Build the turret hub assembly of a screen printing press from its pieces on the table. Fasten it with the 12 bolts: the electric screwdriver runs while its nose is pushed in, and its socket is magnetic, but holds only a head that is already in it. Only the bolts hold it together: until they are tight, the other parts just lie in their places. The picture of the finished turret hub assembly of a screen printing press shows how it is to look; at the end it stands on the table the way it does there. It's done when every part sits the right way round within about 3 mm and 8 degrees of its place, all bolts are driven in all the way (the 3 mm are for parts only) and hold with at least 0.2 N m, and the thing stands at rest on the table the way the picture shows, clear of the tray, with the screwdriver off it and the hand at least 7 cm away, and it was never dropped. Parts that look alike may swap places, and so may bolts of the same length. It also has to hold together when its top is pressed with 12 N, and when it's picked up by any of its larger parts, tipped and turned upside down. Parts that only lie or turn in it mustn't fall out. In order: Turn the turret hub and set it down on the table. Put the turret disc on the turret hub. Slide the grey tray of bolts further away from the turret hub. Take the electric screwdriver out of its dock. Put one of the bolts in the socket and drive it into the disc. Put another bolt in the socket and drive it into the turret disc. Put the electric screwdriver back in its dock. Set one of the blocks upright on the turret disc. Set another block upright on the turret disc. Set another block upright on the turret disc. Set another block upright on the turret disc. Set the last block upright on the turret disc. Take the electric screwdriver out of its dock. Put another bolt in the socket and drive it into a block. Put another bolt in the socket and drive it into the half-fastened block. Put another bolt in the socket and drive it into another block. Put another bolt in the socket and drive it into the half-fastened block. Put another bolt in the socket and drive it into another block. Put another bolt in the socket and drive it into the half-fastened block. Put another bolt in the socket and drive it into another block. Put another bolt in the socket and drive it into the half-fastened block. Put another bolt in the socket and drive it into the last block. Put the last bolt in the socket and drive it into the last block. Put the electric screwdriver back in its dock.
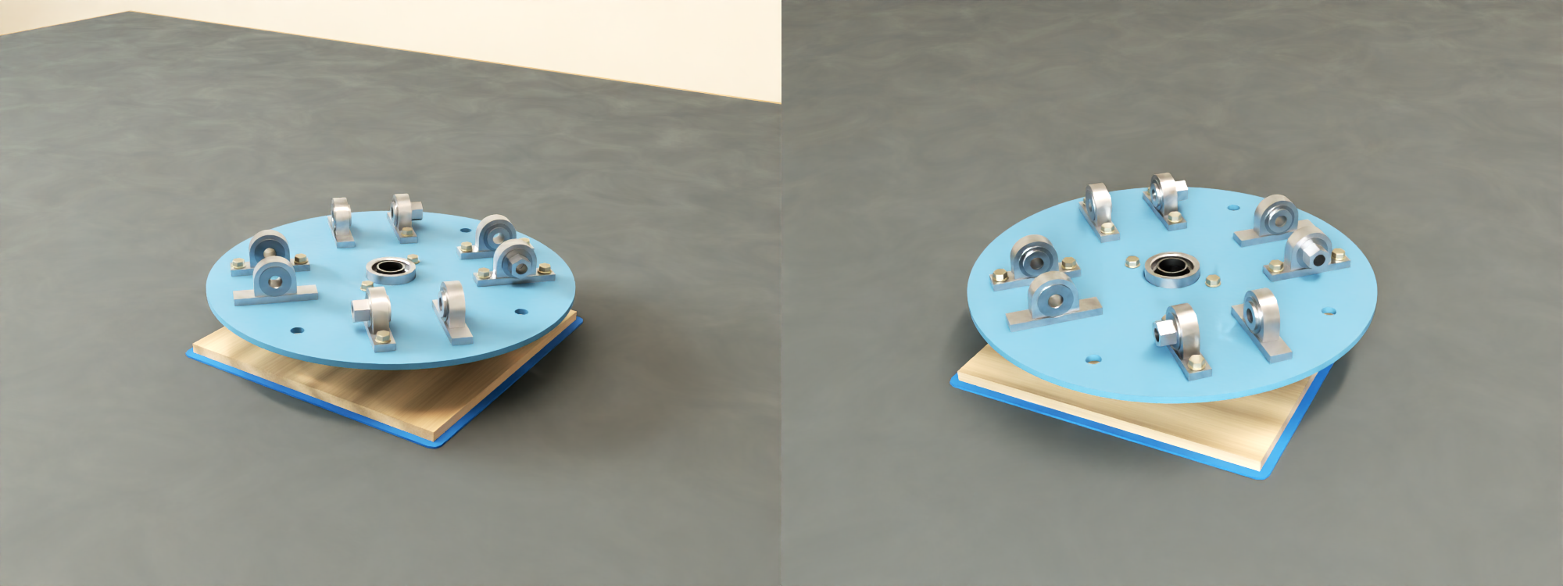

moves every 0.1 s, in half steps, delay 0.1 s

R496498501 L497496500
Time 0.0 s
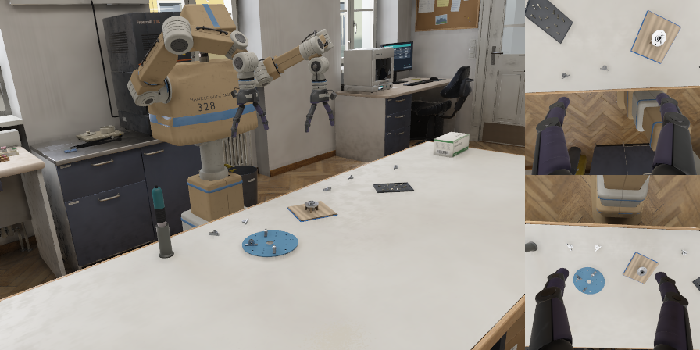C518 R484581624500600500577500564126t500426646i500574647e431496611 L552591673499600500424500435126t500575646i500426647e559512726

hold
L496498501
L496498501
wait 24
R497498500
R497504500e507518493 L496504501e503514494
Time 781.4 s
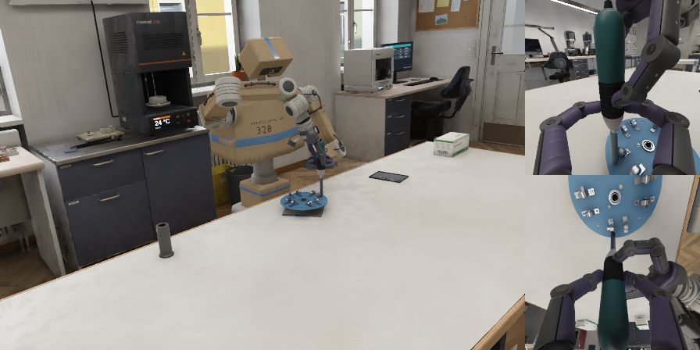C518 R548618638536592515466498594024t500481645i500521646e467546626 L547623636496500400400498504025t500521629i500480630e577639754

Lt500504500i500497500
R500500503 Lt500509501i500492499
Lt500509501i500491499
Lt500505501i500493500
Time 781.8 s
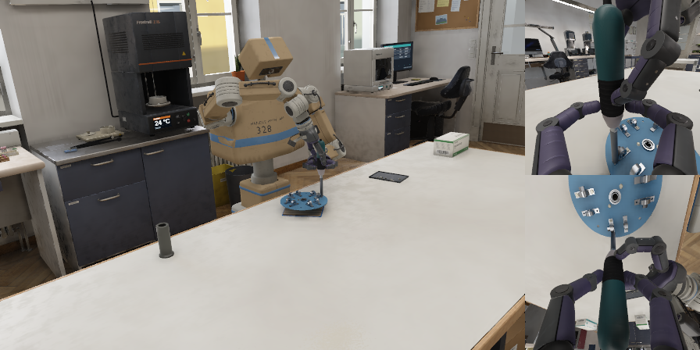C518 R548618638536592515466499594024t500481645i500521646e467546626 L547623636496501400400498504034t500526629i500476630e577639754

L500498503t500501500i500497501
R497500503 Lt500499500
R498496504
R500492503
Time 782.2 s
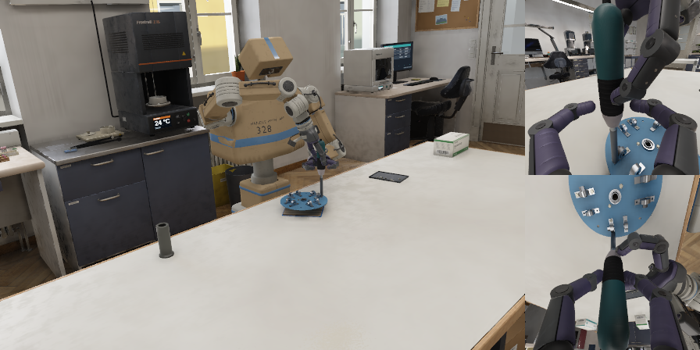C518 R548618638536592515466498594024t500481645i500521646e467546626 L547624636496501400400498504045t500531630i500469631e577639754

R500490503
R500488503
hold
hold
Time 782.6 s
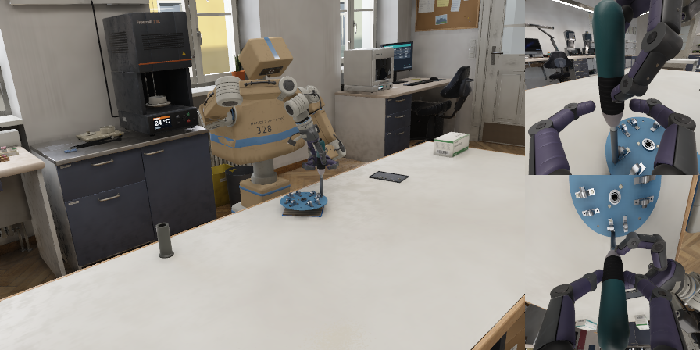C518 R548617638536592515466498594024t500481645i500521646e467545626 L547624636496501400400498504045t500531630i500469631e577640754

hold
R499496501
hold
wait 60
L499498517
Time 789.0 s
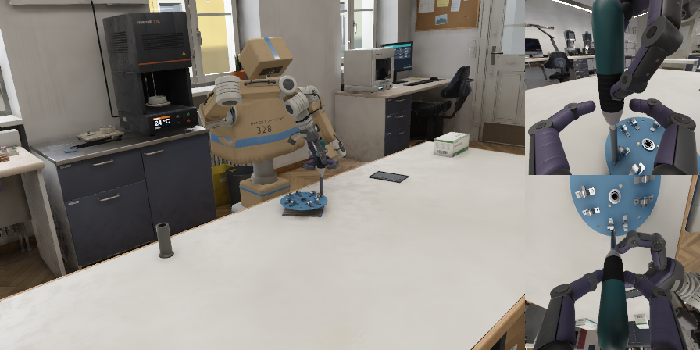C518 R548616638536592515466498594024t500481645i500521646e467545626 L547624636496501400400498504045t500531630i500469631e577640754

L501498540t500498500i500501500
L508500558500502489500t500486500i500512500
L519504567504504472500t500487500
L530506559509506454500t500490500i500512500
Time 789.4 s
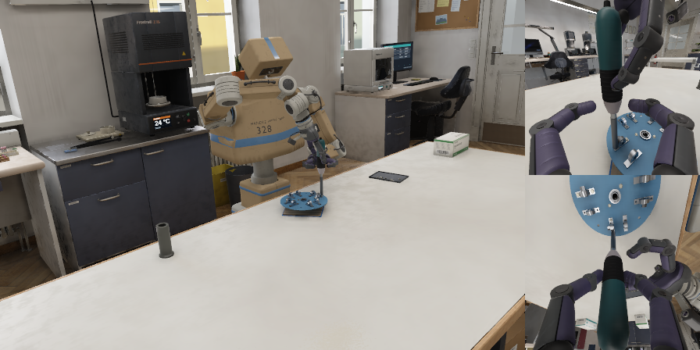C518 R548616638536592515466498594024t500481645i500521646e467545626 L548624643495501400400502505038t500527630i500472631e579640760

L538506538512510434500t500494500i500511500
L543504526516512423500t500496500i500506500e583444507
L543504523516510420500t500496499i500505499
L544506524516512420500t500500498i500509496
